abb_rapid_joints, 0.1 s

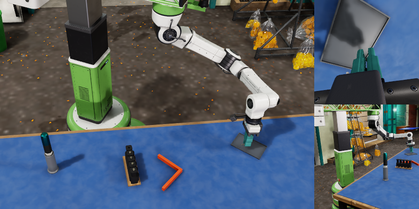R joints -33 59 82 87 -62 -86 -75, 817 -170 48, 6 -16 -99, 40 -90 17, 8. Torso joints 399. Base. Camera 751 -1339 1275, -23 69 -68, 93 36 5
MoveAbsJ [-32.6,59.3,82.2,87.1,-61.9,-85.7,-75.1], vmax, fine, tool0;
g_MoveTo 8.2;
Set_torso [399.3];
Set_base [0.0,0.0,0.0];

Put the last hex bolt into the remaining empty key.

MoveAbsJ [-30.9,61.1,81.7,90.9,-67.1,-90.4,-69.1], vmax, fine, tool0;
g_MoveTo 0.3;
Set_base [0.2,0.1,0.0];
